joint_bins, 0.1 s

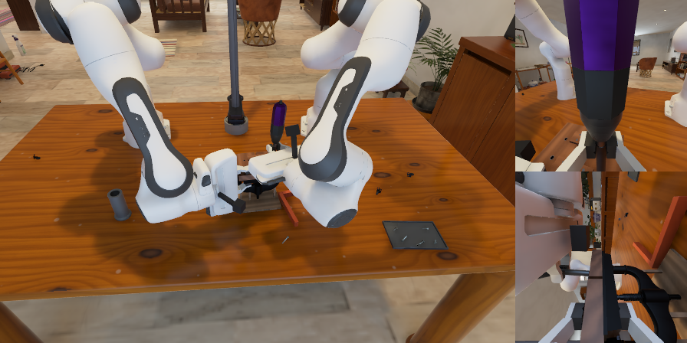R joints 3 41 19 116 80 80 -64, 479 24 133, -40 92 0, 0 0 -100, 34. L joints -9 44 26 101 37 114 34, 447 103 206, -92 -40 3, -40 92 -4, 11. Camera 1118 3 669, -78 6 -63, 7 100 1

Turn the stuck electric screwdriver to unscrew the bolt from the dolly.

128 128 128 128 128 128 128 0 124 123 127 137 137 121 127 0
